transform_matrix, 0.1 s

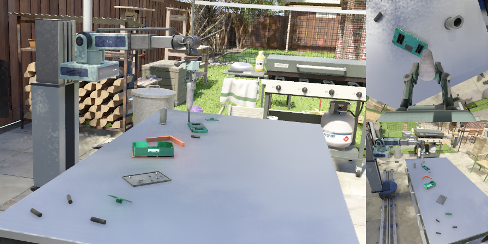R 703 -185 217, 1 1 -100, -79 61 -1, 37. Base. Camera 1152 -2443 555, -20 95 -23, 97 22 5
matrix: -0.613 -0.790 0.014 0.703 -0.790 0.613 0.005 -0.185 -0.013 -0.008 -1.000 0.217; gripper: 0.037
base: 0.000 0.000 0.000

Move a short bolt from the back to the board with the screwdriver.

matrix: -0.612 -0.791 0.015 0.703 -0.791 0.612 0.004 -0.185 -0.012 -0.009 -1.000 0.214; gripper: 0.000
